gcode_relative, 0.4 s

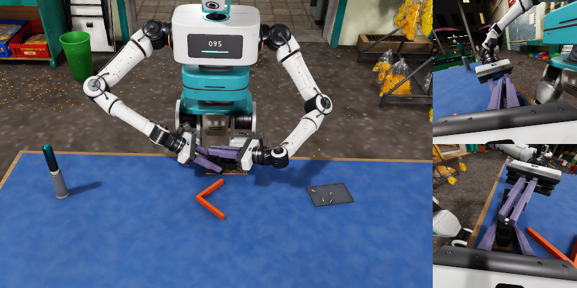R 375 25 27, -2 84 -55, 100 2 -1, 41. L 376 4 99, -34 -92 -19, -94 34 0, 8. Base. Camera 1529 54 1082, -77 -2 -64, -4 100 1

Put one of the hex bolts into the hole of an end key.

T1 G91 G1 X0.0 Y0.0 Z0.0 A0.0 B0.0 C0.0 S0.7
T2 G91 G1 X-3.7 Y0.6 Z-0.1 A-0.3 B0.0 C-2.4 S4.2
